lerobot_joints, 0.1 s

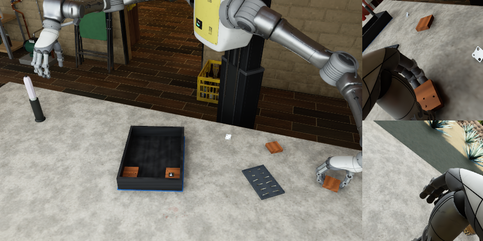R joints 82 25 -59 66 73 -63 10, 808 27 321, 0 0 -100, 71 71 0, 79, tips 11 4 134, 25 98 136, 6 99 136, -11 99 131. L joints -45 56 38 63 108 -93 -121, 0 757 18, 1 0 -100, -54 84 0, 49, tips 13 -18 134, 25 -83 135, 6 -83 135, -11 -82 131. Torso joints 753. Base. Camera 845 1207 863, -36 -72 -59, -90 44 0
{"right_j1.pos": 81.6, "right_j2.pos": 25.5, "right_j3.pos": -58.5, "right_j4.pos": 66.4, "right_j5.pos": 73.2, "right_j6.pos": -63.1, "right_j7.pos": 10.3, "right_grip.pos": 76, "right_thumb_x.pos": 10.9, "right_thumb_y.pos": 3.6, "right_thumb_z.pos": 133.8, "right_index_x.pos": 24.9, "right_index_y.pos": 98.4, "right_index_z.pos": 135.6, "right_middle_x.pos": 6.1, "right_middle_y.pos": 98.7, "right_middle_z.pos": 135.6, "right_ring_x.pos": -11.1, "right_ring_y.pos": 99.1, "right_ring_z.pos": 131.2, "left_j1.pos": -45.0, "left_j2.pos": 56.2, "left_j3.pos": 38.4, "left_j4.pos": 62.6, "left_j5.pos": 108.2, "left_j6.pos": -92.7, "left_j7.pos": -120.7, "left_grip.pos": 47, "left_thumb_x.pos": 13.2, "left_thumb_y.pos": -17.6, "left_thumb_z.pos": 134.1, "left_index_x.pos": 24.9, "left_index_y.pos": -82.6, "left_index_z.pos": 135.3, "left_middle_x.pos": 6.0, "left_middle_y.pos": -82.7, "left_middle_z.pos": 135.2, "left_ring_x.pos": -11.2, "left_ring_y.pos": -82.4, "left_ring_z.pos": 131.3, "t1.pos": 752.6, "forward.pos": 0.0, "left.pos": 0.0, "turn_left.pos": 0.0}

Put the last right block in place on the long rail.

{"right_j1.pos": 81.6, "right_j2.pos": 25.5, "right_j3.pos": -58.5, "right_j4.pos": 66.5, "right_j5.pos": 73.2, "right_j6.pos": -63.0, "right_j7.pos": 10.3, "right_grip.pos": 76, "right_thumb_x.pos": 10.4, "right_thumb_y.pos": 3.5, "right_thumb_z.pos": 133.7, "right_index_x.pos": 24.9, "right_index_y.pos": 98.1, "right_index_z.pos": 135.6, "right_middle_x.pos": 6.1, "right_middle_y.pos": 98.9, "right_middle_z.pos": 135.6, "right_ring_x.pos": -11.1, "right_ring_y.pos": 99.3, "right_ring_z.pos": 131.2, "left_j1.pos": -47.2, "left_j2.pos": 56.5, "left_j3.pos": 40.2, "left_j4.pos": 65.3, "left_j5.pos": 109.4, "left_j6.pos": -93.2, "left_j7.pos": -119.0, "left_grip.pos": 31, "left_thumb_x.pos": 15.2, "left_thumb_y.pos": -41.6, "left_thumb_z.pos": 129.1, "left_index_x.pos": 23.9, "left_index_y.pos": -71.6, "left_index_z.pos": 133.3, "left_middle_x.pos": 6.0, "left_middle_y.pos": -81.7, "left_middle_z.pos": 134.2, "left_ring_x.pos": -11.3, "left_ring_y.pos": -80.4, "left_ring_z.pos": 131.3, "t1.pos": 752.6, "forward.pos": 0.0, "left.pos": 0.0, "turn_left.pos": 0.0}
